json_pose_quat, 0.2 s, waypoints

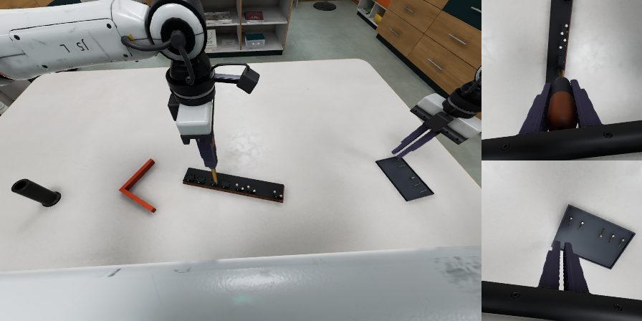R 452 -514 67, -1 8 -100, -91 -42 -3, 7. L 393 55 176, 0 0 -100, -100 0 0, 32. Base. Camera 141 -4 522, 56 -3 -83, -5 -100 0
{"right": {"position": [0.452, -0.514, 0.067], "rotation": [0.034, -0.841, 0.539, 0.025], "gripper": 0.007}, "left": {"position": [0.393, 0.055, 0.176], "rotation": [0.000, 0.707, -0.708, 0.000], "gripper": 0.032}, "base": [0.000, 0.000, 0.000]}

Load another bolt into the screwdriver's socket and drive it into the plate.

{"right": {"position": [0.456, -0.543, 0.041], "rotation": [0.002, -0.805, 0.594, 0.003], "gripper": 0.009}, "left": {"position": [0.393, 0.055, 0.178], "gripper": 0.022}}
